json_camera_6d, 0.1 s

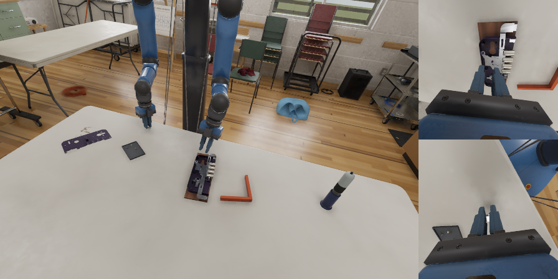R -346 -80 1130, -8 79 61, 71 -39 59, 12. L -21 40 910, -29 85 44, 90 40 -17, 20. Base. Camera 724, 8 -77 -64
{"right": {"position": [-0.346, -0.080, 1.130], "rotation": [-0.701, -0.482, 0.526, 0.709, -0.387, 0.590], "gripper": 0.012}, "left": {"position": [-0.021, 0.040, 0.910], "rotation": [0.323, -0.351, 0.879, 0.901, 0.398, -0.172], "gripper": 0.020}, "base": [0.000, 0.000, 0.000]}

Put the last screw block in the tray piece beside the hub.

{"right": {"position": [-0.335, -0.070, 1.106], "rotation": [-0.714, -0.405, 0.571, 0.696, -0.322, 0.642], "gripper": 0.008}, "left": {"position": [-0.049, 0.036, 0.913], "rotation": [0.256, -0.453, 0.854, 0.897, 0.440, -0.035], "gripper": 0.020}, "base": [0.000, 0.000, 0.000]}
